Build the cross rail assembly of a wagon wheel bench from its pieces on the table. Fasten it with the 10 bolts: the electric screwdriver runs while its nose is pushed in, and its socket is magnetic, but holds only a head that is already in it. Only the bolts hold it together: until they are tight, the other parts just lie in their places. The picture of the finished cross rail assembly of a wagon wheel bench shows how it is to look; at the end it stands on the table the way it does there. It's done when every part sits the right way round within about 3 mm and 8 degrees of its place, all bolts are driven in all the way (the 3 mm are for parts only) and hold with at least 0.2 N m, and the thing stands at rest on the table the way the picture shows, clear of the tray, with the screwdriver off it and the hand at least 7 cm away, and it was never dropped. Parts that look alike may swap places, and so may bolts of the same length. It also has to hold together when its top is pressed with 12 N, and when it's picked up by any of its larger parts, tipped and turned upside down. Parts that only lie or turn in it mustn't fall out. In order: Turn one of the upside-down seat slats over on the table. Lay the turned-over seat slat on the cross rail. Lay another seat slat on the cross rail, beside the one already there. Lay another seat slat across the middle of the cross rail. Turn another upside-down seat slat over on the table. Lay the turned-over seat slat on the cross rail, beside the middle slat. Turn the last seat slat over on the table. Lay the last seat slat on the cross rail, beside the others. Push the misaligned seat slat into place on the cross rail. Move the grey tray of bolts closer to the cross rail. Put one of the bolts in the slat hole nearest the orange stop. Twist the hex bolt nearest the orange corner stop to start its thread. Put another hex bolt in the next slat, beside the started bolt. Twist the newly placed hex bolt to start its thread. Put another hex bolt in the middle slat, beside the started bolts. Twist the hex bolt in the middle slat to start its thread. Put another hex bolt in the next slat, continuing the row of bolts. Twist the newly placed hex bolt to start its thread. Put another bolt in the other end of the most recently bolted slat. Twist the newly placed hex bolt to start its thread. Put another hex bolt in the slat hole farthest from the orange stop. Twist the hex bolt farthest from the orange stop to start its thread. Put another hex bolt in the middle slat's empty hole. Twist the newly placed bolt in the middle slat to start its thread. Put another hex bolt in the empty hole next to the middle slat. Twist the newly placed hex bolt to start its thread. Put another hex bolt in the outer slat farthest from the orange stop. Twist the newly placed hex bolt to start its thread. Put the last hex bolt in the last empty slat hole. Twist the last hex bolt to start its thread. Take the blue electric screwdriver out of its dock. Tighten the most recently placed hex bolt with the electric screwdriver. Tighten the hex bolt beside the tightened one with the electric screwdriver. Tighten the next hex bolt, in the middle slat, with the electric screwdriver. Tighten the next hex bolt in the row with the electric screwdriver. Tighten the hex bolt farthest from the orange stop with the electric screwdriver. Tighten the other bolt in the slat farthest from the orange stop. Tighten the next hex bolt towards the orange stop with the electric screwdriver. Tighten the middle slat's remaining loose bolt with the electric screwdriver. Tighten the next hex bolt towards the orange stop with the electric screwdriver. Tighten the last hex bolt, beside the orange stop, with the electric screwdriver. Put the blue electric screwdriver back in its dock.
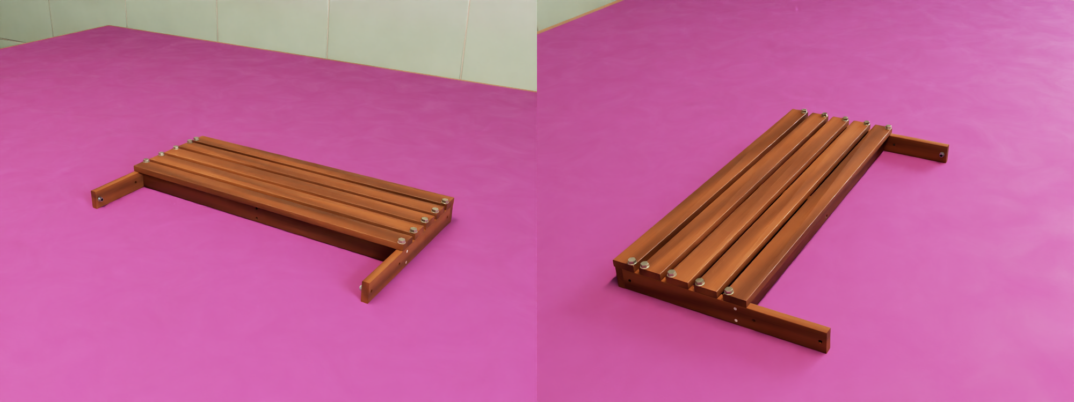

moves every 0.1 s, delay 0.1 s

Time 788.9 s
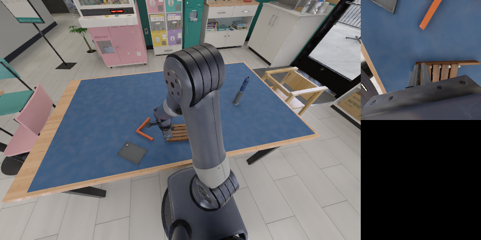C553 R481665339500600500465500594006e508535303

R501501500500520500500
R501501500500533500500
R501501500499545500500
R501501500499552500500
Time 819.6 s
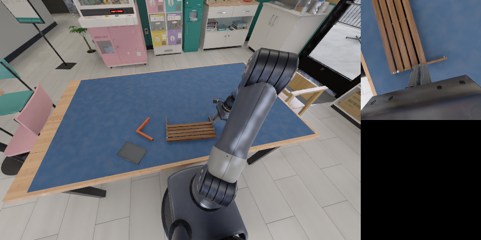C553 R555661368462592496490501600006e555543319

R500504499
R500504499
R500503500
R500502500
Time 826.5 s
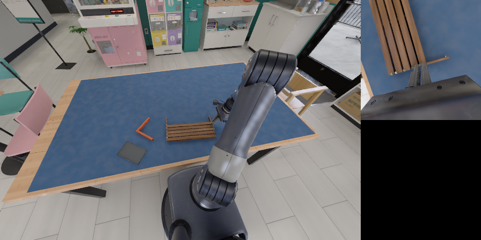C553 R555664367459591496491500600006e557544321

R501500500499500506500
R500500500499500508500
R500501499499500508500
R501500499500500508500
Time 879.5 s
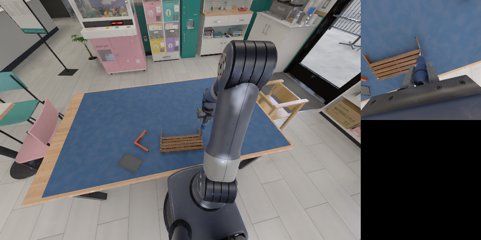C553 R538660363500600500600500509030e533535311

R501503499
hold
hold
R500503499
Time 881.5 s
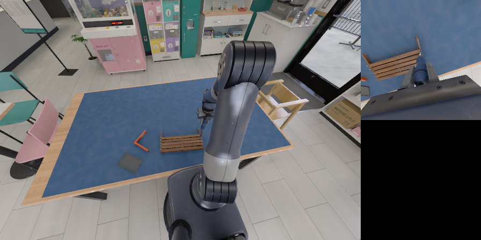C553 R538661363500600499600500509030e533536312

R500504499
hold
R500504499
hold
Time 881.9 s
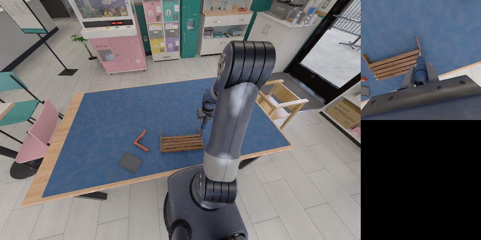C553 R538662363500600500600500509030e533536312

hold
hold
R500504499
hold
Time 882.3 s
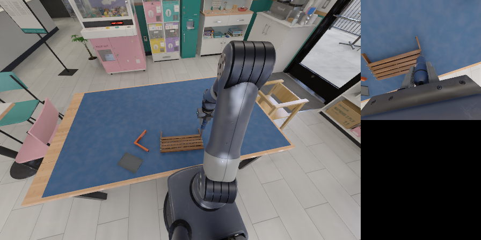C553 R538662363500600500600500509030e533536312

hold
hold
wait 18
R500500499
R501497499500500501500
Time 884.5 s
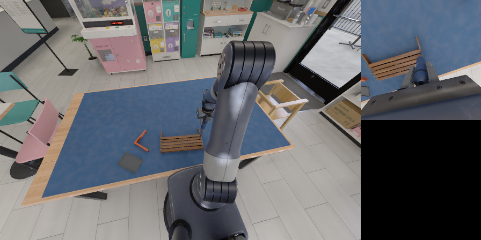C553 R538661363500600500600500509030e533535312

R505498499499500503500
R510500500499500507500
R515501500499500510500
R519502500499500512500
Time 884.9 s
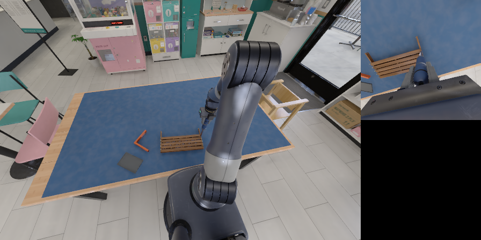C553 R542661363490600499599510509030e538536312

R522503501498500514500
R523505501498500514500
R522505501499500513500
R519504501499500512500
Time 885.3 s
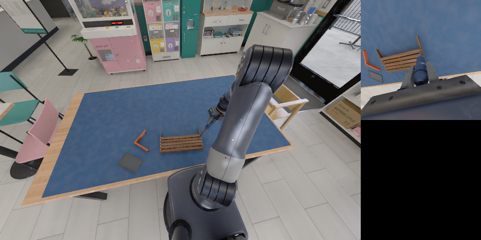C554 R552663363467594497594533509030e551542316

R515502501499500508500
R509499501500500504500
R500494500500500500500
R494490498501500496500
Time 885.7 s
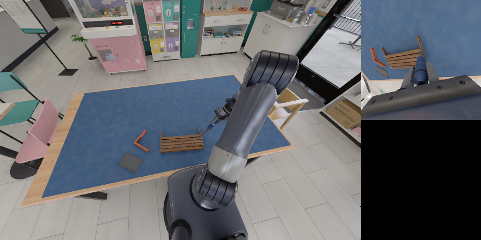C554 R556663364461592496591540509030e556544318

R489489495501500492500
R486489493501500490500
R481490491501500487500
R478492489501500485500
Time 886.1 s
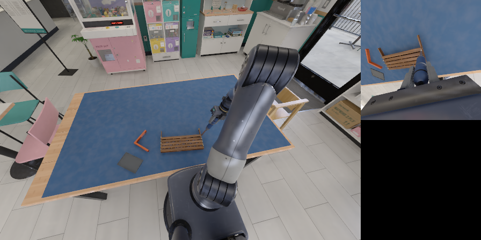C554 R549659361476597497597524510030e546538311

R477495488501500485500
R479496489501500486500
R484497492501500490500
R490498494501500494500
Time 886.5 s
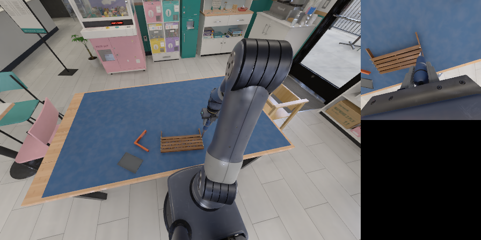C553 R540657357497600499600503509030e535532305

R495500496
R499501499500500499500
R501501500
R500500500
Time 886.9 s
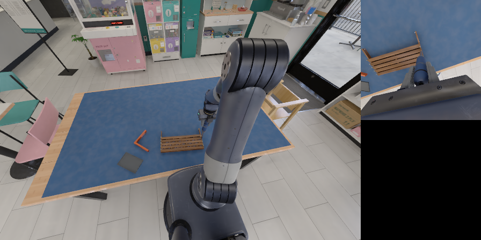C553 R538658357500600499600500509030e533532305

hold
hold
hold
hold
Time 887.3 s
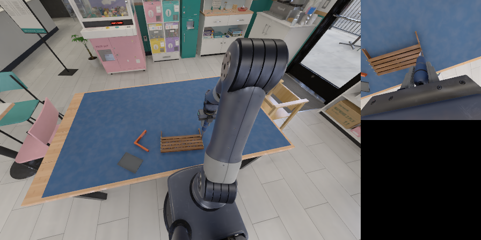C553 R538658357500600499600500509030e533532305

hold
hold
hold
hold
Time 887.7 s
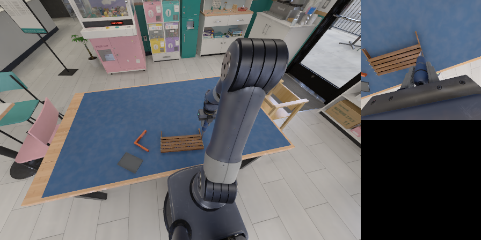C553 R538658357500600499600500509030e533532305

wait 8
R502500499
hold
R502500499
R501501499
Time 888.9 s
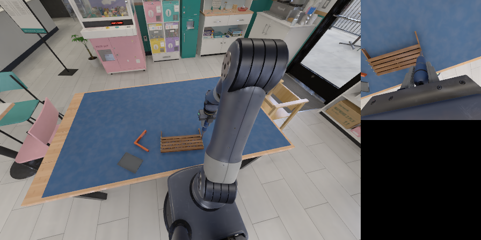C553 R539658356500600499600500509030e534532305

hold
R500501500
R500502500
R500502499
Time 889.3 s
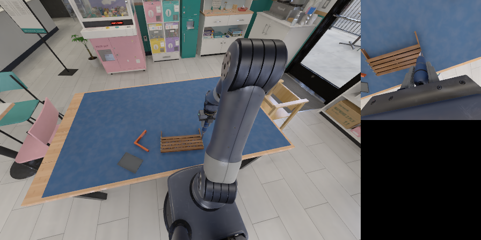C553 R539659357500600499600500509030e534533306

R500503499
R500503499
hold
R501502499
